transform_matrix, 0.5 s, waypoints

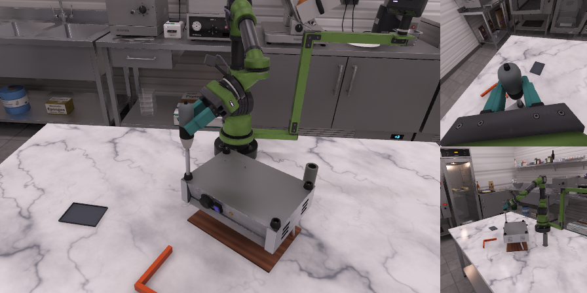R 374 -122 320, 43 -74 -52, -86 -51 0, 36. Camera 1017 -8 666, -85 -4 -53, -6 100 2
matrix: 0.265 -0.861 0.435 0.374 -0.447 -0.509 -0.735 -0.122 0.854 0.001 -0.520 0.320; gripper: 0.036

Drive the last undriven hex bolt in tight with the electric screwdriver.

matrix: 0.269 -0.862 0.429 0.373 -0.452 -0.507 -0.734 -0.122 0.850 0.003 -0.527 0.315; gripper: 0.000
